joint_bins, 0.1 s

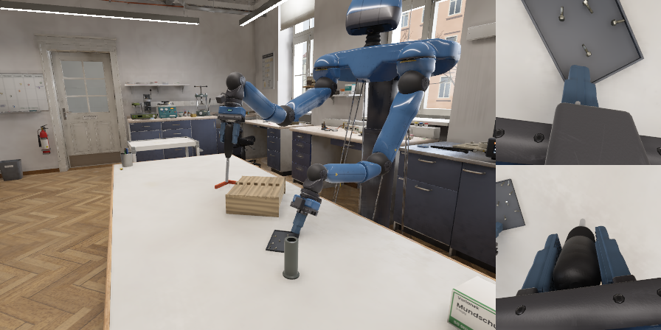R joints -3 64 60 6 -106 154, 774 -158 343, 28 12 -95, 51 -86 5, 38. L joints -15 21 76 -6 -68 13, 661 83 21, 49 -3 -87, -6 -100 0, 0. Torso joints 635. Base. Camera 1427 722 501, -63 -74 -23, -76 65 -2

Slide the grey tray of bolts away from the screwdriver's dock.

128 128 127 128 128 128 76 127 119 141 128 124 128 1 128 128 128 128
